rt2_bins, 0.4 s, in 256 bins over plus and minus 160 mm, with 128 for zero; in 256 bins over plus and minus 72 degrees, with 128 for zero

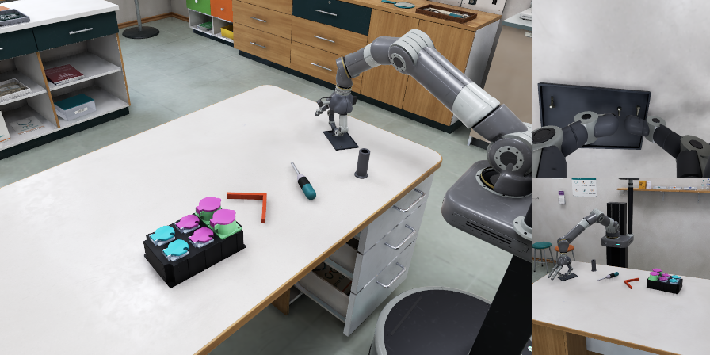R 742 -192 26, 9 0 -100, 85 -52 8, 5, tips 0 -16 158, 30 124 157, 0 13 160, -30 124 157. Base. Camera -129 1197 915, 55 -61 -57, -74 -67 1

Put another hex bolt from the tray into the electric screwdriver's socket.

0 128 128 115 128 128 130 245 128 128 128 128 128 128 128 128 128 128 128 128 128 128 128
